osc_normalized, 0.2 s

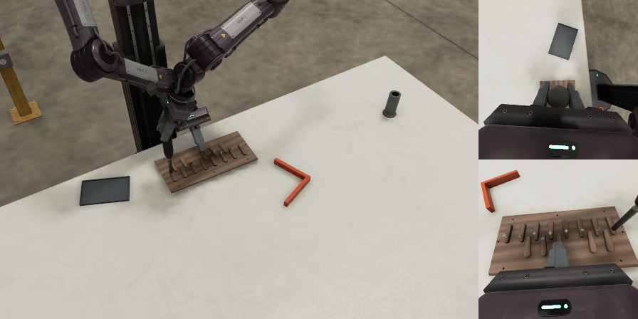R 359 9 36, 71 -3 -70, -4 -100 0, 0. L 395 -123 200, -8 -44 -90, -99 16 1, 34. Base. Camera 1350 -427 1148, -59 34 -74, 50 86 0

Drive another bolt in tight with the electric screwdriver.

[0.000, 0.000, 0.000, 0.000, 0.000, 0.000, 1.00, 0.002, -0.001, 0.013, 0.000, 0.000, 0.000, 1.00, 0.000, 0.000, 0.000]
